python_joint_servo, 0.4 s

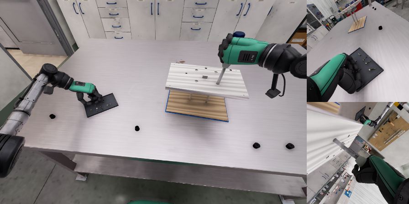R joints 59 67 -50 112 87 -18 -104, 625 -183 274, 99 8 -10, -10 98 -16, 0, tips 35 64 102, 20 38 67, 5 36 67, -9 33 63, -22 31 60. L joints 48 38 -13 54 80 -92 -74, 544 354 0, -13 -14 -98, -39 92 -7, 3, tips 18 -34 106, 18 -61 108, 6 -43 74, -10 -41 66, -21 -39 60. Torso joints 206. Base. Head 6 39. Camera 157 10 491, 66 8 -75, 11 -99 -2
right.servo_j([1.035, 1.176, -0.866, 1.962, 1.518, -0.309, -1.812])
right.gripper.move(0.000)
right.move_thumb(0.035, 0.064, 0.102)
right.move_index(0.020, 0.038, 0.067)
right.move_middle(0.005, 0.036, 0.067)
right.move_ring(-0.009, 0.033, 0.063)
right.move_little(-0.022, 0.031, 0.060)
left.servo_j([0.834, 0.663, -0.235, 0.949, 1.403, -1.607, -1.295])
left.gripper.move(0.003)
left.move_thumb(0.018, -0.034, 0.106)
left.move_index(0.018, -0.061, 0.108)
left.move_middle(0.006, -0.043, 0.074)
left.move_ring(-0.010, -0.041, 0.066)
left.move_little(-0.021, -0.039, 0.060)
torso.move(0.206)
base.move(0.000, 0.000, 0.000)
head.move(0.109, 0.678)

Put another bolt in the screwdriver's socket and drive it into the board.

right.servo_j([1.020, 1.172, -0.872, 1.958, 1.512, -0.283, -1.828])
right.move_thumb(0.034, 0.065, 0.102)
right.move_index(0.021, 0.045, 0.058)
right.move_middle(0.005, 0.044, 0.060)
right.move_ring(-0.010, 0.044, 0.054)
right.move_little(-0.023, 0.042, 0.048)
left.servo_j([0.836, 0.660, -0.237, 0.941, 1.401, -1.604, -1.300])
left.gripper.move(0.004)
head.move(0.111, 0.678)
